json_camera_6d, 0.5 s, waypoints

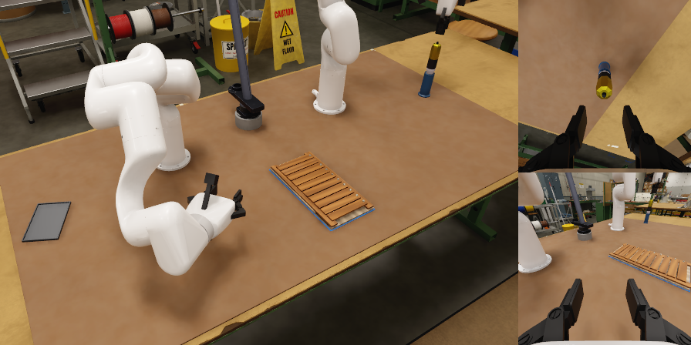R -87 58 1118, 33 -45 83, 94 21 -26, 60. L 671 -539 1610, 2 77 64, 49 -56 67, 50. Camera 900, -1 -77 -64
{"right": {"position": [-0.087, 0.058, 1.118], "rotation": [0.060, -0.870, -0.489, 0.943, 0.210, -0.259], "gripper": 0.060}, "left": {"position": [0.671, -0.539, 1.610], "rotation": [-0.873, -0.295, 0.388, 0.487, -0.565, 0.666], "gripper": 0.050}}

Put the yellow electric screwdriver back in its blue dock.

{"done": true}
